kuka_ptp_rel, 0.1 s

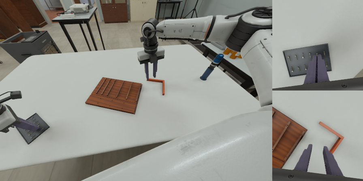R joints 103 38 -107 83 -82 89 49, 520 -262 113, -4 -12 -99, -11 -99 13, 35. L joints 70 68 -77 96 82 -85 154, 454 403 25, 1 0 -100, -80 -60 -1, 2. Torso joints 288. Base. Head -20 50. Camera 142 -26 493, 60 -22 -77, -34 -94 0

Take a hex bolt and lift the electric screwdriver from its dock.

R: PTP_REL {A1 0.69, A2 1.82, A3 -0.20, A4 -0.35, A5 -0.51, A6 1.65, A7 -5.88}
R: GRIP(38.6)
L: PTP_REL {A1 -0.01, A2 -0.01, A3 -0.01, A4 -0.05, A5 0.01, A6 0.02, A7 -0.04}
L: GRIP(0.0)
